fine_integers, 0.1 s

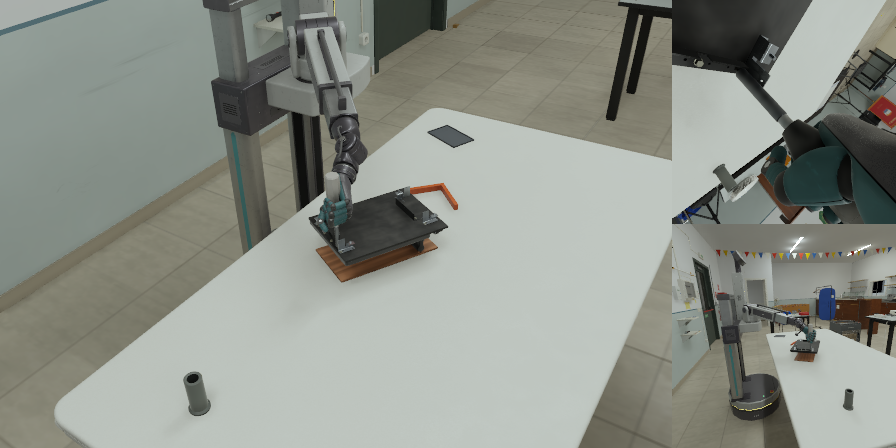R 478 -623 204, -33 -92 -20, 89 -23 -40, 0, tips 36 66 101, 19 32 74, 6 29 74, -8 26 68, -21 27 68. Base. Camera 1290 -1648 1103, -49 66 -57, 82 56 -4
47830,-62275,20397,14322,15533,-15848,0,3622,6564,10130,1910,3154,7357,557,2885,7392,-810,2608,6829,-2058,2728,6765,0,0,0

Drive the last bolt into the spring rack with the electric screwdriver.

47714,-62296,20121,14270,15528,-15909,0,3430,6929,9927,1922,3045,6757,568,2881,7210,-752,2798,5628,-1655,2829,5175,3,5,0
